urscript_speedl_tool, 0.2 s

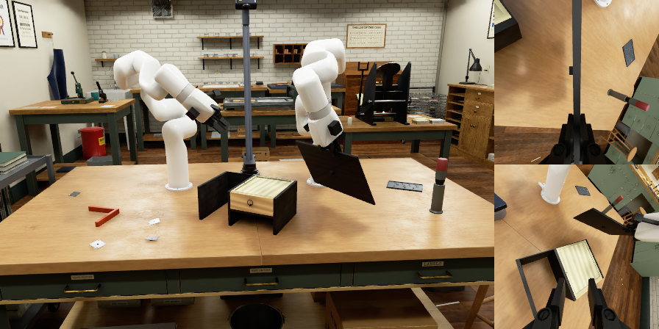R -101 240 1374, 72 69 5, 52 -49 -70, 32. L 292 312 1258, 42 87 25, 74 -49 46, 7. Camera 585, 0 27 96, 100 1 0

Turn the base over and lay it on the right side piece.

speedl(in_tool([-0.011, 0.020, 0.091, -0.52, 0.67, 0.83]), a=5) # right
rq_move(165) # right
speedl(in_tool([0.078, 0.001, -0.176, 0.85, 0.01, 0.03]), a=5) # left
rq_move(254) # left
